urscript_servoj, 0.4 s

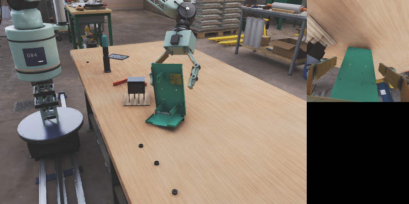R joints -41 73 47 -46 64 118, 999 550 127, 48 -44 -76, 78 61 15, 164. Torso joints 155. Base. Camera 1834 119 538, -82 34 -46, 39 92 0
servoj([-0.7142, 1.2678, 0.8170, -0.8075, 1.1094, 2.0622])
rq_move(18)
set_torso([0.155])
set_base([0.000, 0.000, 0.0000])

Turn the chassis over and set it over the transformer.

servoj([-0.6946, 1.2995, 0.7929, -0.8172, 1.0875, 2.0570])
rq_move(33)
set_base([0.000, 0.000, -0.0001])
